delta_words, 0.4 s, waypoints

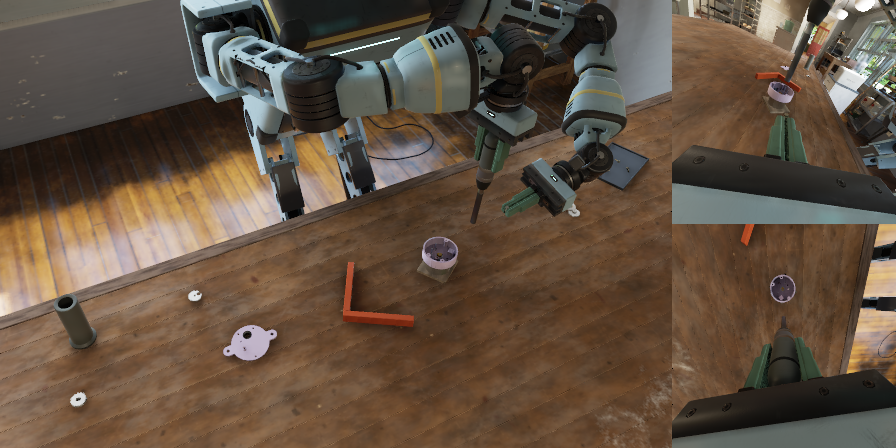R 277 705 849, 0 100 0, -59 0 80, 31. L 362 885 907, -86 21 -46, -49 -16 86, 2. Base. Camera 1727, 1 72 70, 100 -1 0

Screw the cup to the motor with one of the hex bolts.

R up 1 away 1 cw 1 close 31 L left 52 down 11 near 39 tipnear 12 cw 3 tipleft 5 open 2 B500500500
